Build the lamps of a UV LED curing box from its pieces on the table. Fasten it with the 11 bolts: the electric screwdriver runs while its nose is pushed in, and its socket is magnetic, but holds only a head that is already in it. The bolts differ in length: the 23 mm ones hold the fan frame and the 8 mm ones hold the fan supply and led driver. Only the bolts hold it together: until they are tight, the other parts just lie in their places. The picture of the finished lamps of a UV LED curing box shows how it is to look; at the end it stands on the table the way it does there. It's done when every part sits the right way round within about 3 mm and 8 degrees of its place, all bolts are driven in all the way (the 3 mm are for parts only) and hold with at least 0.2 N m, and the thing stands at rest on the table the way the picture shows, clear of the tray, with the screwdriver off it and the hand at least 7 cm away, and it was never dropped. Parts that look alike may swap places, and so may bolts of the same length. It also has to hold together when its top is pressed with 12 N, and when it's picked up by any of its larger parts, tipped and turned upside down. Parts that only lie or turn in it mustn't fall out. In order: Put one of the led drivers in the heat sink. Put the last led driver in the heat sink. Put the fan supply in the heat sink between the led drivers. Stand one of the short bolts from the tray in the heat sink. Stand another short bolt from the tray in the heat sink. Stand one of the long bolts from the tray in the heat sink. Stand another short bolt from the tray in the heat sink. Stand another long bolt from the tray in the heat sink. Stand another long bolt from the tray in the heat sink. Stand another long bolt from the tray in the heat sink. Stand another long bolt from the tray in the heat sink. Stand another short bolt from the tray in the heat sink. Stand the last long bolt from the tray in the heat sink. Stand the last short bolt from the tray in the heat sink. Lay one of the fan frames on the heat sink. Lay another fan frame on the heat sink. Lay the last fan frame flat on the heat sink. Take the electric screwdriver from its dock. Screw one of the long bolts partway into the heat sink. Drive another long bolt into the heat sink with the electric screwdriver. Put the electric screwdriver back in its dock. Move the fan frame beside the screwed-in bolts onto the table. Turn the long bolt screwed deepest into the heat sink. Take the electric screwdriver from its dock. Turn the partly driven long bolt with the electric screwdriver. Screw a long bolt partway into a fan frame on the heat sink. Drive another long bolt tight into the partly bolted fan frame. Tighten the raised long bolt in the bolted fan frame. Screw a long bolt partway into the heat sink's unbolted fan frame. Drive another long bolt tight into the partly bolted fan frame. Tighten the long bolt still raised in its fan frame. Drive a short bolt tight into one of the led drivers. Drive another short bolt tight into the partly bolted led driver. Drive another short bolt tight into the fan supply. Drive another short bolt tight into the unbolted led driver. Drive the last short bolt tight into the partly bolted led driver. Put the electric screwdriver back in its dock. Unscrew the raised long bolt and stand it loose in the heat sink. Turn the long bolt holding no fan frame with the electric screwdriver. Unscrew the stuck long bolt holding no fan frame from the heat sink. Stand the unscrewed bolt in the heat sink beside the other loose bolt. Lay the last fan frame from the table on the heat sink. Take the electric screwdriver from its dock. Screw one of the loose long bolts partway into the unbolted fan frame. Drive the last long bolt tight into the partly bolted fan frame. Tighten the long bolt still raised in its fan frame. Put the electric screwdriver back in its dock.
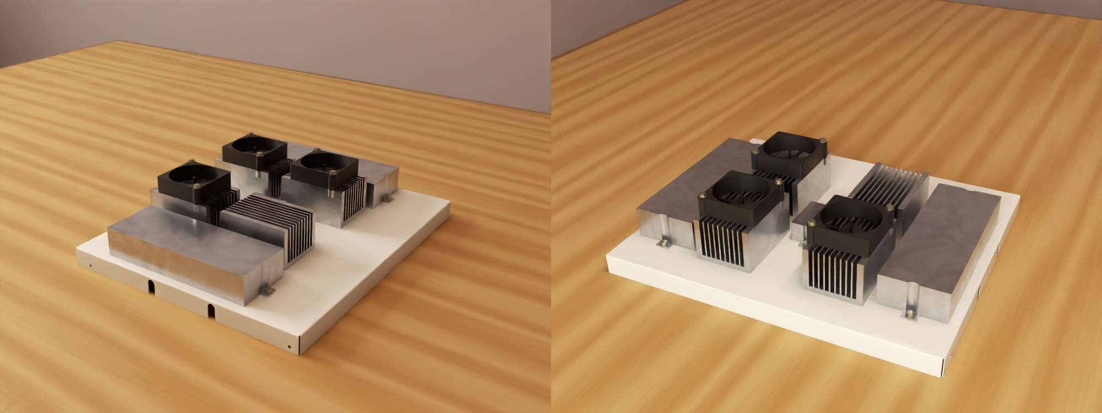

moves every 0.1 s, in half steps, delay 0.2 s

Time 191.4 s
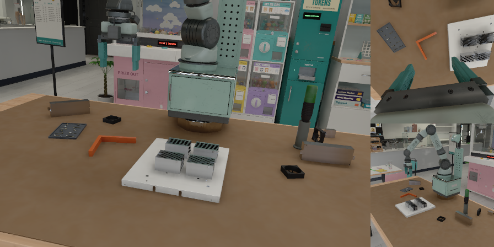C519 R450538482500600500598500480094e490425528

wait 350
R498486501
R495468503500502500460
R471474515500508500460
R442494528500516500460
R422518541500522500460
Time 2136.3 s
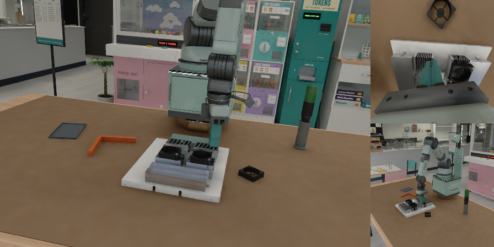C519 R526586457500600500504500400005e530451486

R500500500500498500500
R500500500500496500500
R500500500500494500500
R500500500500494500500
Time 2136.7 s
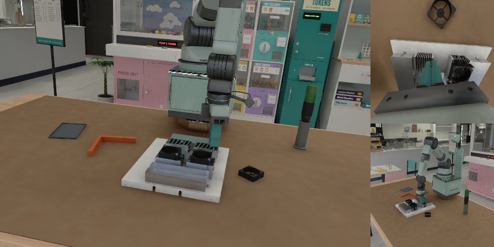C519 R526586457500600500506500400005e530451486

R500500500500494500500
R500500500500494500500
R500500500500492500500
R500500500500492500500
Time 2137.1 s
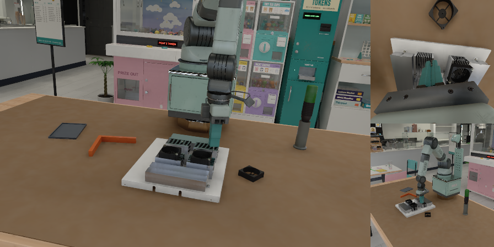C519 R526586457500600500510500401005e530451486

R500500500500494500500
R500500500500494500500
R500500500500494500500
R500500500500492500500
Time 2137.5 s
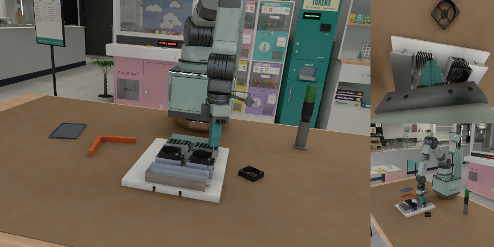C519 R526586457500600500515500401005e529451486

R500500500500492500500
R500500500500494500500
R500500500500494500500
R500500500500494500500
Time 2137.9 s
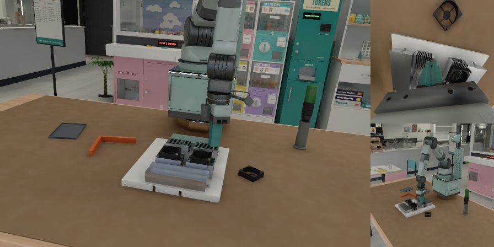C519 R526586457500600500520500402005e529451486

R500500500500494500500
R500500500500494500500
R500500500500494500500
R500500500500492500500
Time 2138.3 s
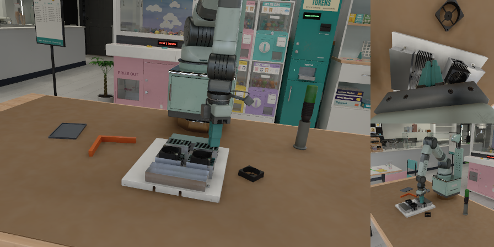C519 R526586457500600500524500403005e529451486

R500500500500492500500
R500500500500494500500
R500500500500494500500
R500500500500494500500
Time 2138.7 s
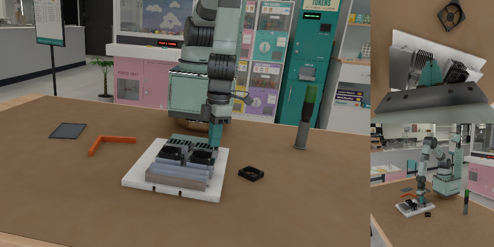C519 R526586457500600500529500404005e528451486

R499500498500494500500
R499500498500492500500
R500500500500492500500
R500500500498494501500
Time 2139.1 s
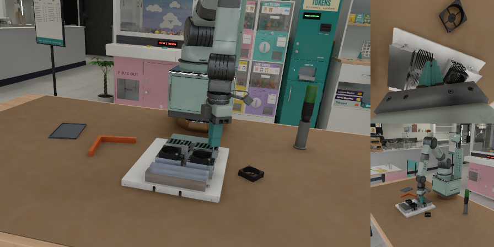C519 R526586457501600500534500406005e528451486

R500500500498494501500
R500500500500494500500
R500500500500494500500
R500500500500494500514
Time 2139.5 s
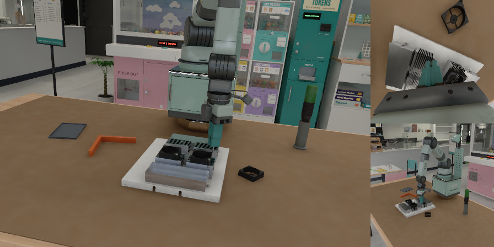C519 R526586457500600500538500408005e528451486

R500500500500496500505
R500500500500498500500
hold
hold
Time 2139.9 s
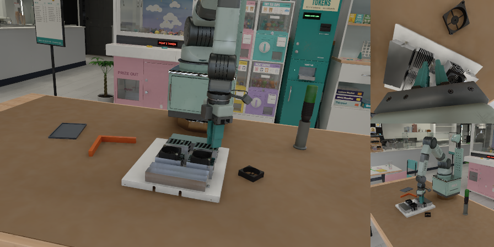C519 R526586457500600500541500409015e527451486

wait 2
R500500500500510500500
R500500500500522500500
R500500500500536500500e502500499
R500500500500544500500
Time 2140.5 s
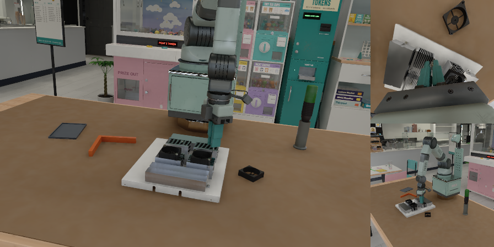C519 R526586457500600500537500407009e528451486

R500500500500542500500
R500500500500532500491
R500500500500518500500
hold
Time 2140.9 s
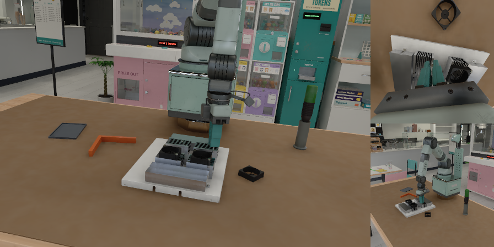C519 R526586457500600500510500400009e529451486

hold
hold
R502500499500498500500
R502500499500496500500
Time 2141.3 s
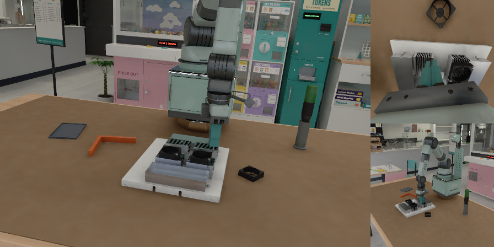C519 R526586457500600500504500400005e530451486

R502500499500494500500
R502500499499492498500
R503500501499492498500
R503500501500492500500
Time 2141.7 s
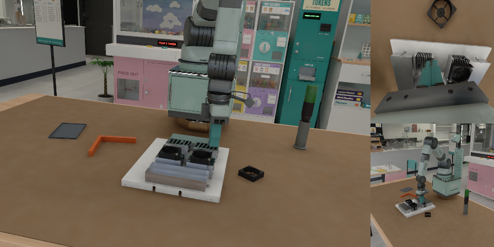C519 R526586457500600500507500400005e529451486

R503500501500494500500
R503500501502494499500
R502502499502492499500
R502502499500492500500
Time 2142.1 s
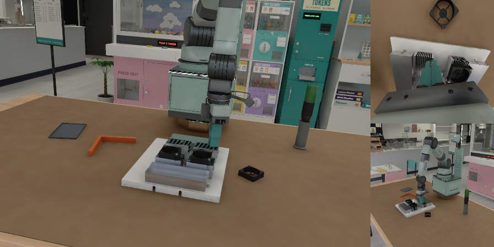C519 R526586457500600500512500401005e529451486

R501502502499494498500
R501502502499494498500
R501502502500492500500
R503502501500492500500
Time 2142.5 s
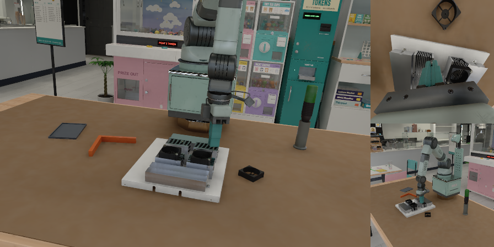C519 R526586457500600500517500401005e528451486

R503502501502494499500
R503502501502494499500
R503500501502492499500
R500500500499492498500
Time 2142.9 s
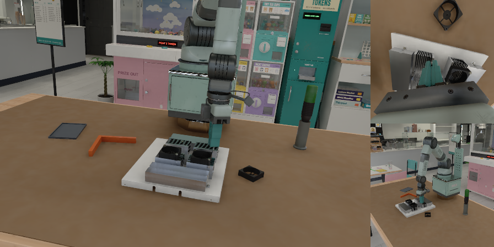C519 R526586456500600500521500402005e528451486

R500500500499494498500
R500500500500494500500
R501500502500492500500
R501500502500492500500
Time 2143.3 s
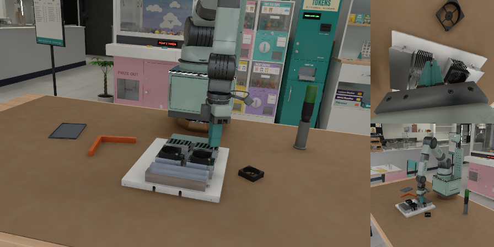C519 R526586457500600500526499403005e528451486

R501500502502494499500
R503500501502494499500
R501500502500494500500
R501500502500492500500
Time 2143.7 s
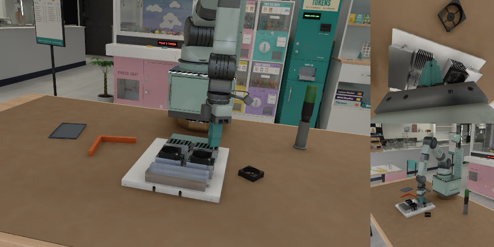C519 R526586456500600500531500405005e527451486

R501500502502492499500
R501500502502494499500
R501500502500494500500
R501502502500494500500
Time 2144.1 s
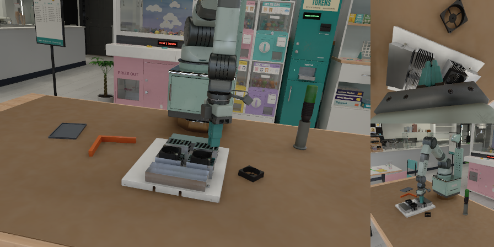C519 R526586456500600500536500407005e527451485

R501502502502494499500
R501502502502494499514
R501502502500494500505
R501502502500498500500
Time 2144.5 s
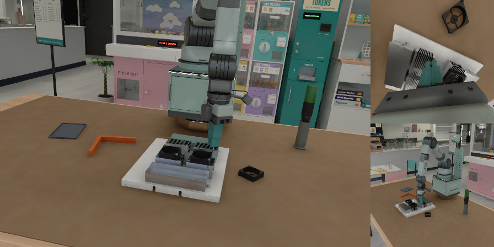C519 R526586456500600500540500408005e527451485

hold
hold
hold
hold
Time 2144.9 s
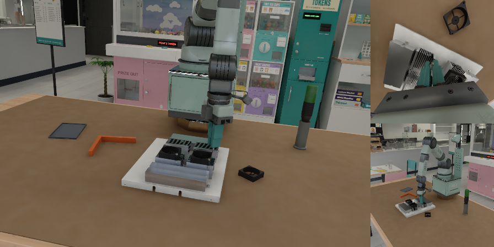C519 R526586457500600500541500409009e527451485

R500498500500510500500
R500498500500518500500
R500500500500516500500
hold
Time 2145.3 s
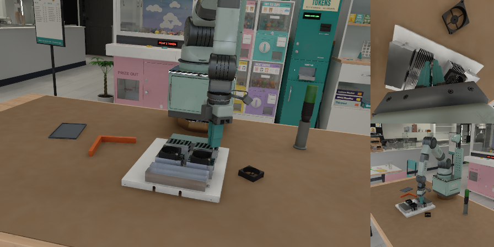C519 R526586457500600500535500406009e527451486

hold
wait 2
R500500500500506500500
R500500500500526500500
R500500500500540500500
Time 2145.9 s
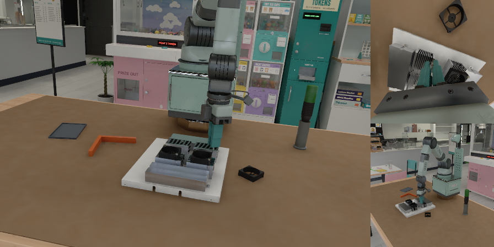C519 R526586457500600500532500405009e527451485

R500498500500540500500
R500498500500530500491
hold
R500500500500504500500
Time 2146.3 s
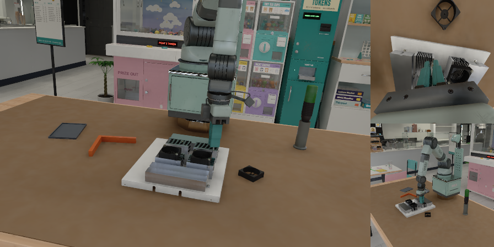C519 R526586457500600500508500400009e530451486

hold
hold
R500500500500496500500
R500500500500494500500
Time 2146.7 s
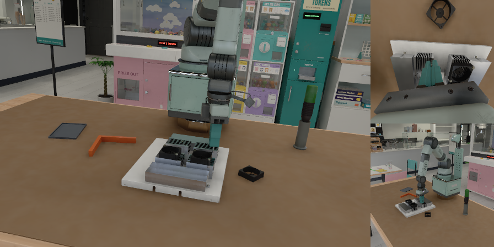C519 R526586457500600500504500400005e530451486

R500502500500492500500
R500502500500492500500
R500502500500494500500
R500502500500494500500
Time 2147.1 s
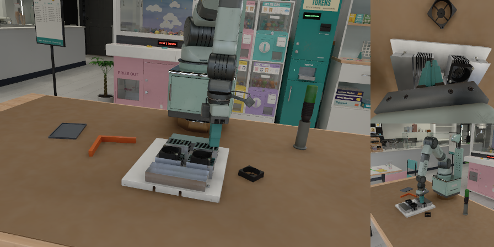C519 R526586457500600500508500400005e529451486

R500502500500494500500
R500502500500494500500
R500502500500492500500
R500502500500492500500
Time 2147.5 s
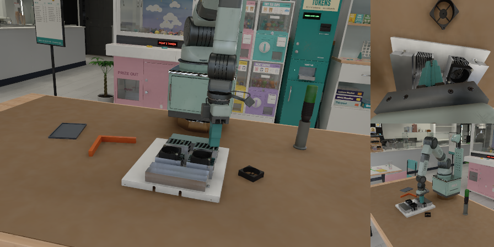C519 R526586457500600500512500401005e529451486

R500500500500494500500
R500500500500494500500
R500500500500494500500
R500500500500494500500
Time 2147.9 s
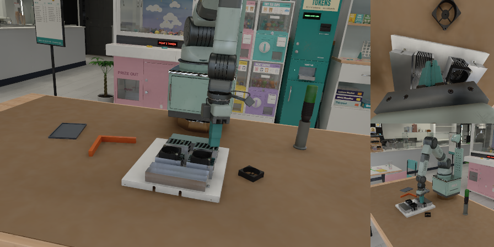C519 R526586457500600500517500401005e529451486

R500502500500494500500
R500502500502492499500
R500502500502492499500
R500502500500492500500
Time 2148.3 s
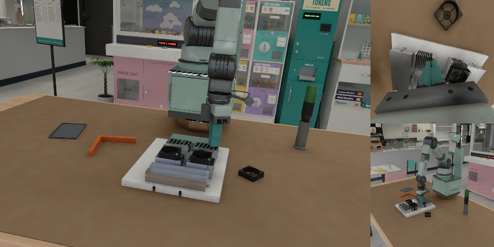C519 R526586457500600500522500402005e528451486

R500500500500494500500
R500500500500494500500
R500500500500494500500
R500500500500494500500
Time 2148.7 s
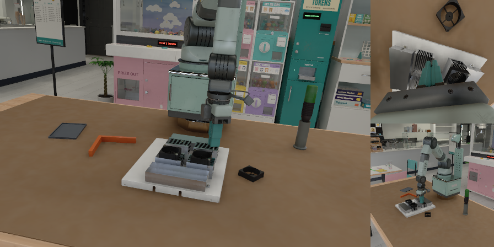C519 R526586457500600500527500404005e528451486

R500500500500494500500
R500500500500492500500
R500500500500492500500
R500500500500494500500
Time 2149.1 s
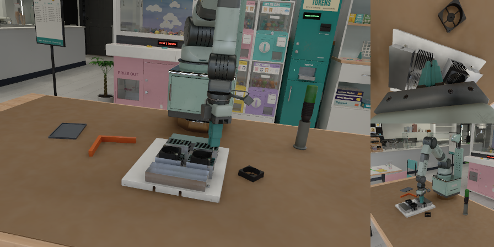C519 R526586457500600500531500405005e527451486

R502500499500494500500
R502502499500494500500
R501500502500492500500
R501500502500492500500
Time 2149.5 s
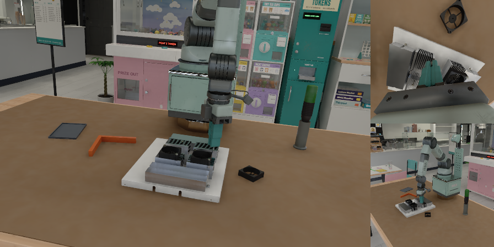C519 R526586457500600500536500407005e527451486

R501500502500494500500
R500500500500496500514
R500500500500496500505
hold
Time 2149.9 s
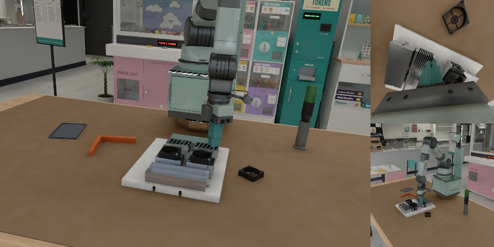C519 R526586457500600500540500408005e527451486

hold
hold
hold
R500500500499504498500
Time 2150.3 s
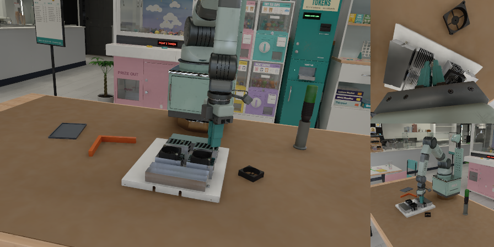C519 R526586457500600500541500409009e527451486

R500500500499514498500
R500500500500526500500
R500500500500538500500
R500502500500544500500
R500502500500540500500
